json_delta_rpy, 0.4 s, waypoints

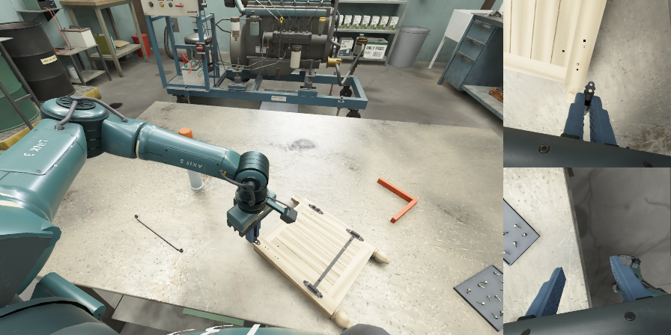R 350 -350 106, 4 -13 -99, -95 -31 0, 60. L 397 170 83, 0 0 -100, -95 32 0, 9. Base. Head 25 41. Camera 106 35 582, 68 32 -66, 42 -91 0

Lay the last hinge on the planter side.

{"right": {"position": {"x": -0.2, "y": -0.2, "z": -0.4}, "rotation": {"roll": 0.4, "pitch": -0.2, "yaw": 0.0}}, "left": {"position": {"x": 4.0, "y": -18.0, "z": -14.0}, "rotation": {"roll": 0.0, "pitch": 0.0, "yaw": -1.7}, "grip": 0.07}}
